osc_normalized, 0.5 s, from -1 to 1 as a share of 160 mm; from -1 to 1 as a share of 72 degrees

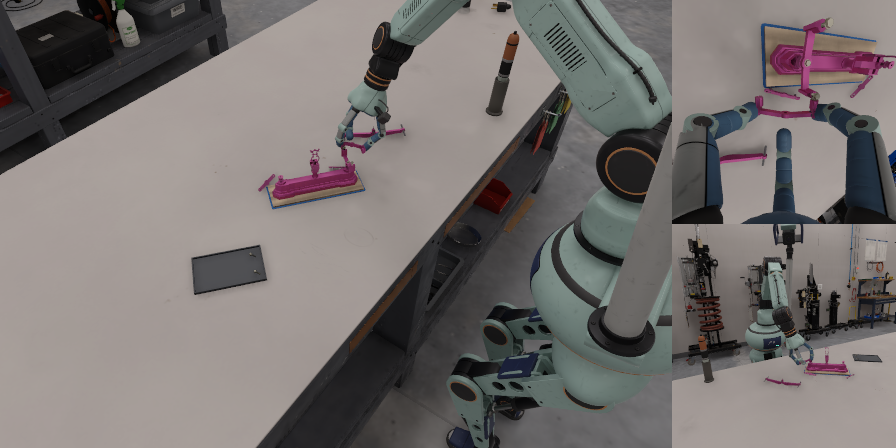R 566 -37 76, 19 33 -92, 87 38 32, 42, tips 0 -39 146, 32 22 146, -8 5 140. Base. Camera -13 787 836, 42 -55 -73, -80 -60 -1

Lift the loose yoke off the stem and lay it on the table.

[0.000, 0.000, 0.000, 0.000, 0.000, 0.000, 0.61, 0.000, 0.000, 0.000, 0.000, 0.000, 0.000, 0.000, 0.000, 0.000, 0.000, 0.000, 0.000]
